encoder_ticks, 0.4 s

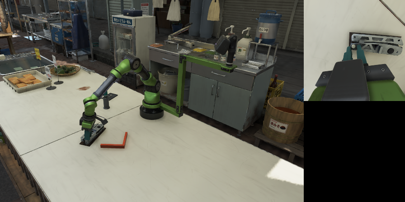R joints -18 41 -18 88 -14 57 35, 496 7 53, 8 -18 -98, -73 -68 6, 19. Camera 954 982 785, -62 -64 -45, -72 69 1
1846,2516,1846,3052,1889,2693,2448,19

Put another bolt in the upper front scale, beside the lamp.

1846,2481,1840,3047,1869,2744,2422,28
